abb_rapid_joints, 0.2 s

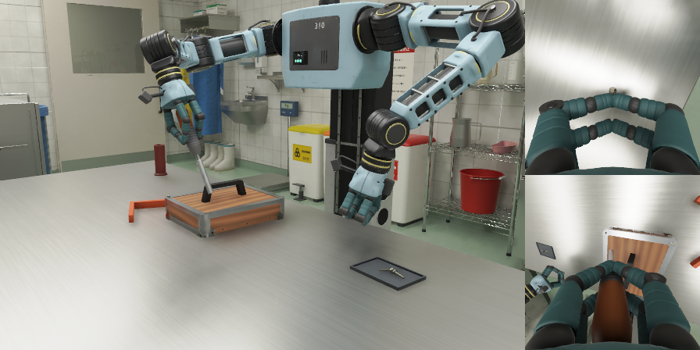R joints 77 11 -77 60 -86 84 -47, 538 17 221, -15 34 -93, 3 -94 -35, 0, tips 20 -3 129, 19 6 130, -19 5 130, -19 -5 129. L joints 59 88 -102 113 -96 41 -138, 335 352 44, 9 -25 -96, -94 -34 0, 0, tips 19 5 109, 19 -5 109, -19 -6 108, -19 5 108. Torso joints 747. Base. Camera 1092 961 366, -62 -76 -22, -77 63 -1
T_ROB_R: MoveAbsJ [77.2,11.2,-76.7,59.8,-86.5,84.0,-47.4], vmax, fine, tool0;
T_ROB_R: g_MoveTo 0.0;
T_ROB_R: Set_thumb [20.0,-3.3,129.4];
T_ROB_R: Set_index [18.6,6.2,129.6];
T_ROB_R: Set_middle [-18.6,5.0,129.7];
T_ROB_R: Set_ring [-18.6,-4.8,129.2];
T_ROB_L: MoveAbsJ [59.5,87.9,-101.7,113.0,-96.1,40.5,-137.8], vmax, fine, tool0;
T_ROB_L: g_MoveTo 0.0;
T_ROB_L: Set_thumb [18.6,5.2,108.6];
T_ROB_L: Set_index [18.6,-5.2,108.5];
T_ROB_L: Set_middle [-18.6,-5.7,108.0];
T_ROB_L: Set_ring [-18.6,5.0,108.0];
Set_torso [746.7];
Set_base [0.0,0.0,0.0];

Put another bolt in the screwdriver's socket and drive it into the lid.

T_ROB_R: MoveAbsJ [68.4,13.8,-71.6,65.5,-80.5,76.0,-42.1], vmax, fine, tool0;
T_ROB_R: Set_thumb [18.2,19.4,114.0];
T_ROB_R: Set_index [18.6,-26.3,105.4];
T_ROB_R: Set_middle [-18.6,-26.8,105.3];
T_ROB_R: Set_ring [-18.6,25.7,105.9];
T_ROB_L: MoveAbsJ [58.4,85.6,-101.0,118.5,-98.8,36.4,-130.8], vmax, fine, tool0;
T_ROB_L: Set_thumb [18.6,-0.7,104.2];
T_ROB_L: Set_index [18.6,3.7,102.2];
T_ROB_L: Set_middle [-18.6,3.2,101.0];
T_ROB_L: Set_ring [-18.6,-3.8,101.0];
Set_base [0.0,0.2,0.0];
